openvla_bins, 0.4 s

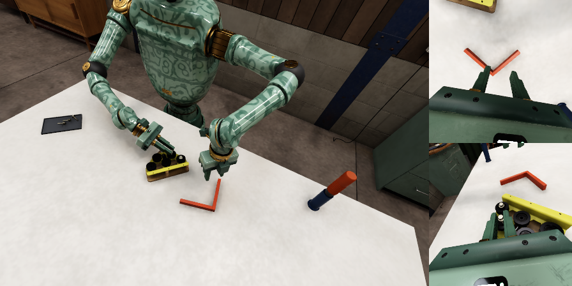R -180 27 802, 79 59 19, -35 68 -64, 14. L -1 108 676, -14 64 75, 91 -21 35, 43. Base. Camera 711, 14 -64 -75

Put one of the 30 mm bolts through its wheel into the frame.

127 130 131 128 128 128 0 128 128 128 128 128 128 100 128 128 128
